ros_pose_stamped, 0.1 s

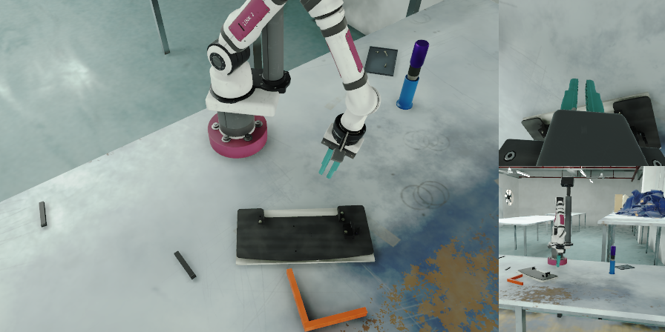R 144 264 66, -1 -22 -98, 27 94 -22, 10. Camera 812 264 857, -63 -18 -76, -21 98 -6
pose: {position: {x: 0.1440, y: 0.2643, z: 0.0656}, orientation: {x: 0.138, y: 0.984, z: -0.111, w: 0.009}}
gripper: {position: 0.0102}

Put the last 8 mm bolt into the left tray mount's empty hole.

pose: {position: {x: 0.1036, y: 0.2840, z: 0.0663}, orientation: {x: 0.026, y: 0.990, z: -0.130, w: 0.037}}
gripper: {position: 0.0152}
